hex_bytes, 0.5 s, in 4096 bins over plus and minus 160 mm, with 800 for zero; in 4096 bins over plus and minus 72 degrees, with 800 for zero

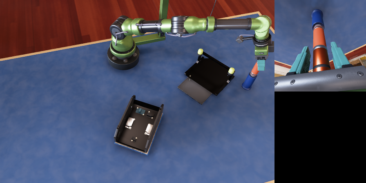R 554 905 785, 33 94 -10, 29 0 96, 51. Camera 1086, 0 82 57, 100 0 0

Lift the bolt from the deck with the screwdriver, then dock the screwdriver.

80980383480C7FC7FBE1A
